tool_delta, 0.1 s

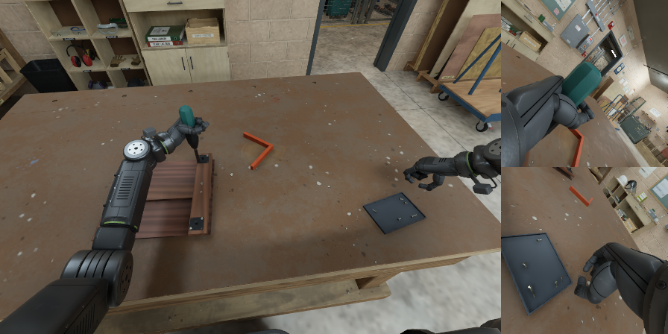R 476 529 390, 0 100 0, -73 0 68, 4, tips 14 27 91, 15 51 92, 5 36 62, -8 34 55, -18 32 50. L -125 410 525, 99 1 12, 12 7 -99, 0, tips 12 -37 97, 18 -22 94, 6 -33 64, -8 -32 63, -19 -31 62. Base. Camera 599, 0 76 66, 100 0 0

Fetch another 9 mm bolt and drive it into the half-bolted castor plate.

R500500500500500500499t500500500i500500500m500500500r500500500l501500499 L496501499500501500500t506483493i504518482m500499495r500498492l501498488 B500500500
